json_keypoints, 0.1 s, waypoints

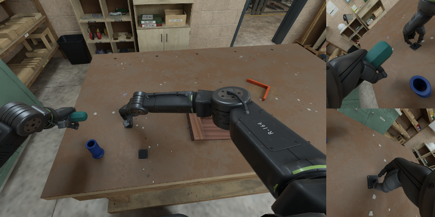R 557 106 30, -1 0 -100, 70 71 0, 10, tips 13 23 105, 13 55 105, 5 37 62, -8 34 55, -18 33 50. L 490 278 125, 0 -9 -100, -99 12 -1, 0, tips 13 -38 98, 18 -21 93, 5 -35 65, -8 -31 63, -19 -31 61. Base. Camera 132 -7 595, 65 -8 -76, -12 -99 0
{"right": {"points": [558.0, 106.1, 150.1, 546.8, 95.5, 30.2, 568.0, 116.9, 30.1], "thumb": [12.8, 23.4, 104.6], "index": [12.9, 55.4, 105.4], "middle": [5.3, 36.9, 62.2], "ring": [-8.1, 33.7, 55.0], "little": [-17.9, 33.1, 49.8]}, "left": {"points": [490.4, 288.0, 245.0, 480.2, 278.9, 125.3, 500.0, 276.6, 125.5], "thumb": [12.8, -37.5, 97.6], "index": [18.2, -21.3, 93.5], "middle": [5.0, -34.9, 64.6], "ring": [-8.2, -31.4, 62.7], "little": [-19.3, -30.8, 61.1]}, "base": [0.0, 0.0, 0.000]}

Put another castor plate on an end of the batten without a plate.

{"right": {"points": [557.0, 107.8, 137.2, 545.9, 97.1, 17.2, 566.6, 118.7, 17.1], "thumb": [13.0, 24.0, 103.7], "index": [12.9, 55.6, 105.5], "middle": [5.3, 36.9, 62.3], "ring": [-8.1, 33.7, 55.1], "little": [-17.8, 33.1, 49.0]}, "left": {"points": [489.8, 287.0, 246.7, 480.0, 277.9, 127.0, 499.9, 275.7, 127.2], "thumb": [22.5, -51.5, 92.6], "index": [22.1, -2.6, 73.8], "middle": [5.1, -36.9, 62.4], "ring": [-8.7, -33.9, 55.0], "little": [-18.0, -33.2, 50.2]}, "base": [0.0, 0.7, 0.000]}
